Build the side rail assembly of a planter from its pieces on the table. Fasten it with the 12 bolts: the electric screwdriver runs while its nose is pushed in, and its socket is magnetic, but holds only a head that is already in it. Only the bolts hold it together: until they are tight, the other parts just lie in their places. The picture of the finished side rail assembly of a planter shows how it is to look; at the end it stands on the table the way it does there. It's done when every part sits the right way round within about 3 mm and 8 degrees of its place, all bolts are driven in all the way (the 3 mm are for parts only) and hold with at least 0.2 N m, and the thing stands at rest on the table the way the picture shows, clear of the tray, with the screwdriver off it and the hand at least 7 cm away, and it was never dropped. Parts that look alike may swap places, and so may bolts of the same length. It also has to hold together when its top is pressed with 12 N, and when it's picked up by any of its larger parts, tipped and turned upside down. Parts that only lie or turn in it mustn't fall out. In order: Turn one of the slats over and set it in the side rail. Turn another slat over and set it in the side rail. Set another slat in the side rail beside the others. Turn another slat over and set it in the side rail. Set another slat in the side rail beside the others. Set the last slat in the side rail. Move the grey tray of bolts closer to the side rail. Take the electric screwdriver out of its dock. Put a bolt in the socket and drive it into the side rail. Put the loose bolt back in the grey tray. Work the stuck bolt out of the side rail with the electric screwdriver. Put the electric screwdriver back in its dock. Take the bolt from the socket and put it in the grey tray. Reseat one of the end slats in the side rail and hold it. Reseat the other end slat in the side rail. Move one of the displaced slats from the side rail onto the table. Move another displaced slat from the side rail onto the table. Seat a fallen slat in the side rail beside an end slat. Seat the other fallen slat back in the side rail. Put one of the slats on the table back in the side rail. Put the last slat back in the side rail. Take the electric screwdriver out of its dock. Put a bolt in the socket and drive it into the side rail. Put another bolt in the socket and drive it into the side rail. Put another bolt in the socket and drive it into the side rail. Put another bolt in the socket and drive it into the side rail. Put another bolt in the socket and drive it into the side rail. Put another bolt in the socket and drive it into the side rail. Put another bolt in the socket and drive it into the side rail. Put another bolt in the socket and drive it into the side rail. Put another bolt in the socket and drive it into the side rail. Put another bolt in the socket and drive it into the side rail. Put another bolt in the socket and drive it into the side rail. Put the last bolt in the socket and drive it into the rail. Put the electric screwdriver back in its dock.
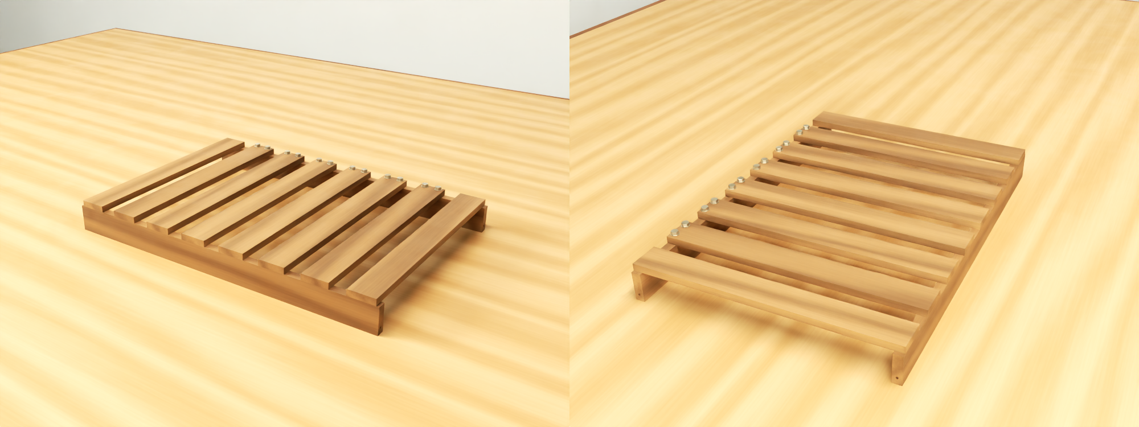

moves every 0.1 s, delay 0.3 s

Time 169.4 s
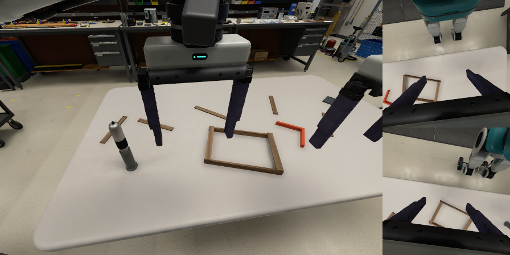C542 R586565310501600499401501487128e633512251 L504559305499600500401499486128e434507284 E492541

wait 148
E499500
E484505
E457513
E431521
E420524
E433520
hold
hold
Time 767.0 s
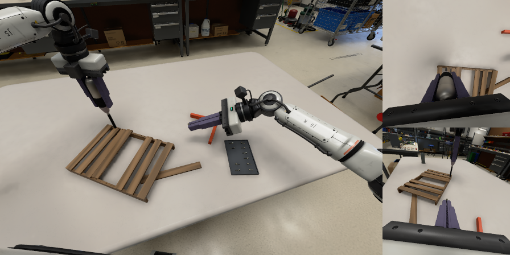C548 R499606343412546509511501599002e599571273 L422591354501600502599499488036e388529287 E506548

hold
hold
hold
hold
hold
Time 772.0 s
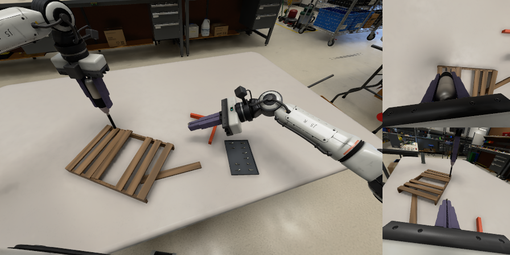C548 R499606343412546509511501599002e599571273 L422591354501600501599500488036e388529287 E506548

hold
hold
hold
hold
L500501500
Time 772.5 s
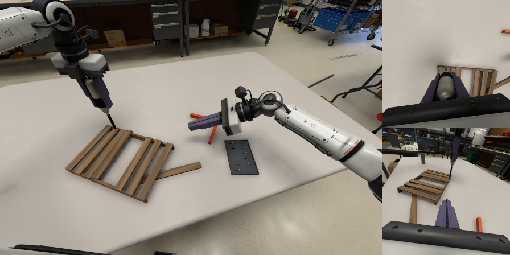C548 R499606343412546509511501599002e599571273 L422591354501600501599500488036e388529287 E506548

hold
hold
hold
hold
hold
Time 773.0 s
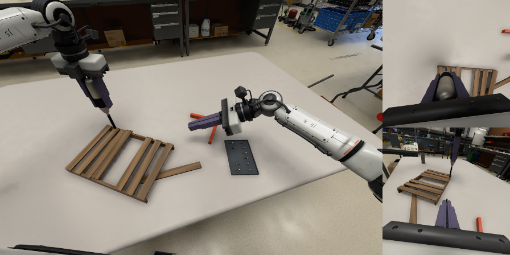C548 R499606343412546509511501599002e599571273 L422591354501600501599500488036e388529287 E506548

hold
hold
hold
hold
hold
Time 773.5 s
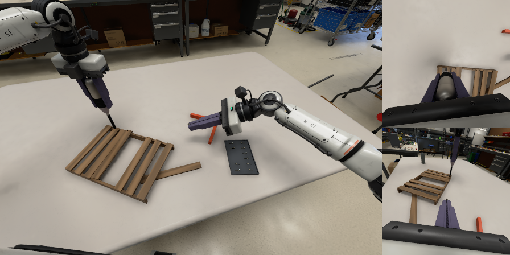C548 R499606343412546509511501599002e599571273 L422592354501600501599500488036e388529287 E506548

hold
hold
hold
hold
hold
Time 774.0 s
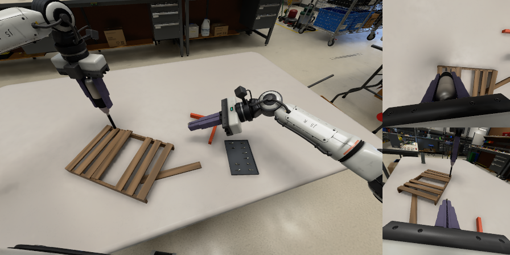C548 R499606343412546509511501599002e599571273 L422592354500600501599500488036e388529287 E506548

hold
hold
hold
hold
hold
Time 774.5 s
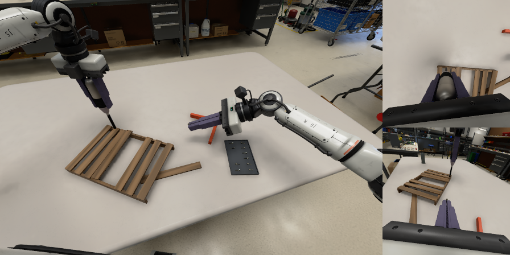C548 R499606343412546509511501599002e599571273 L422592354500600501599500488036e388529287 E506548

hold
hold
hold
hold
hold
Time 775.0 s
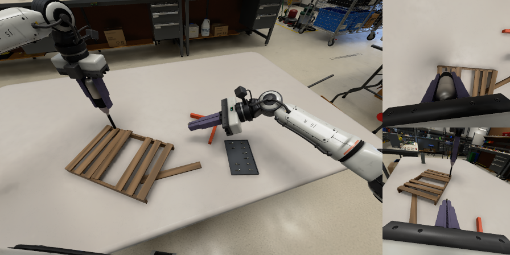C548 R499606343412546509511501599002e599571273 L422592354500600501599500488036e388529287 E506548

hold
hold
hold
hold
hold
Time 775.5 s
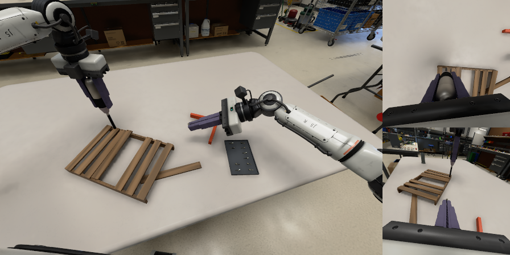C548 R499606343412546509511501599002e599571273 L422592354500600501599500488036e388529287 E506548

hold
hold
hold
hold
hold
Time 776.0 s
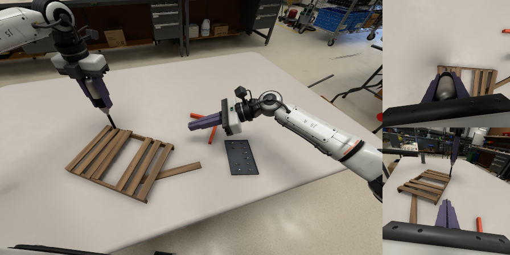C548 R499606343412546509511501599002e599571273 L422592354500600501599500488036e388529287 E506548

hold
hold
hold
hold
hold
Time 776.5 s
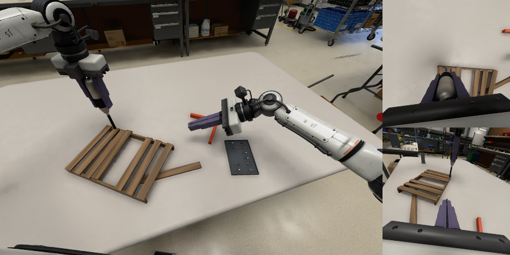C548 R499606343412546509511501599002e599571273 L422592354501600501599500488036e388529287 E506548

hold
hold
hold
hold
hold
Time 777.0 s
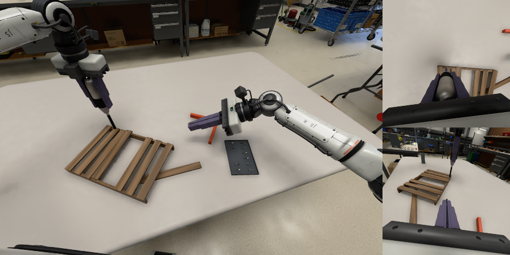C548 R499606343412546509511501599002e599571273 L422592354501600501599500488036e388529287 E506548

hold
hold
hold
hold
hold
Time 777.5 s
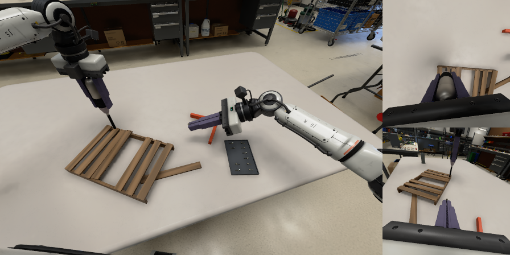C548 R499606343412546509511501599002e599571273 L422592354500600501599500488036e388529287 E506548

hold
hold
hold
hold
hold
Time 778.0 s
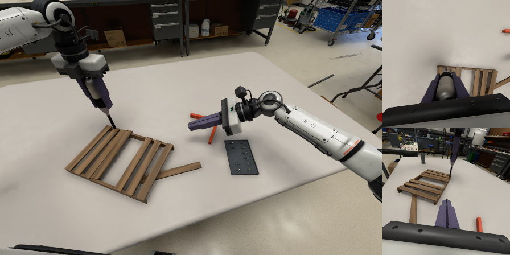C548 R499606343412546509511501599002e599571273 L422592354500600501599500488036e388529287 E506548

hold
hold
hold
hold
hold
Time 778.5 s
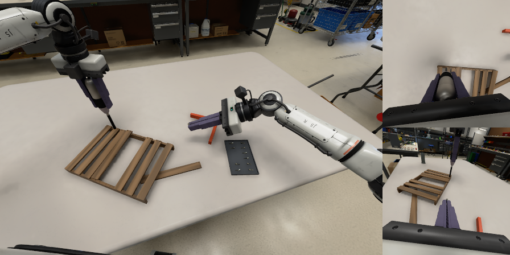C548 R499606343412546509511501599002e599571273 L422592354500600501599500488036e388529287 E506548

hold
hold
hold
hold
hold
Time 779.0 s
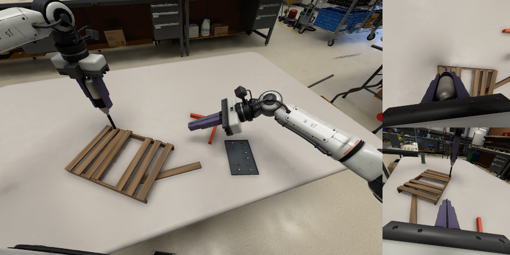C548 R499606343412546509511501599002e599571273 L422592354500600501599500488036e388529287 E506548

hold
hold
hold
hold
hold
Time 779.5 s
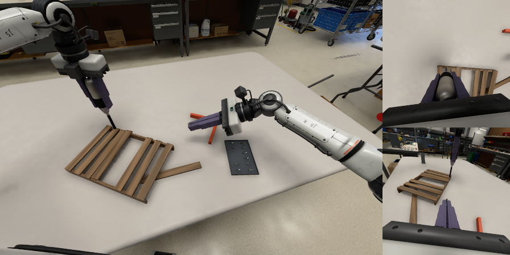C548 R499606343412546509511501599002e599571273 L422592354500600501599500488036e388529287 E506548

hold
hold
hold
hold
hold
